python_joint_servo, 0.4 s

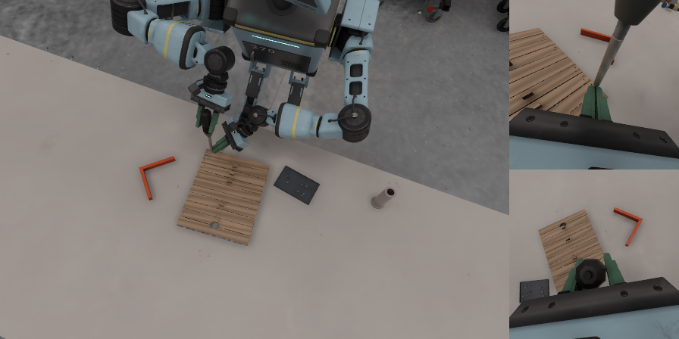R joints 144 33 -98 117 -104 87 -85, 531 -125 1000, 54 -9 -84, -18 -98 0, 35. L joints 115 16 -107 109 22 -43 -105, 512 -112 828, 52 -64 -57, -78 -63 1, 2. Torso joints 348. Base. Camera 1010 138 1811, -42 -8 -90, -28 96 5
right.servo_j([2.515, 0.568, -1.715, 2.044, -1.818, 1.520, -1.488])
right.gripper.move(0.035)
left.servo_j([2.001, 0.283, -1.860, 1.894, 0.384, -0.757, -1.825])
left.gripper.move(0.002)
torso.move(0.348)
base.move(0.000, 0.000, 0.000)

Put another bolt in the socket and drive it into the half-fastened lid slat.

right.servo_j([2.516, 0.567, -1.715, 2.044, -1.817, 1.523, -1.488])
right.gripper.move(0.000)
left.servo_j([2.003, 0.280, -1.859, 1.891, 0.388, -0.757, -1.826])
left.gripper.move(0.000)
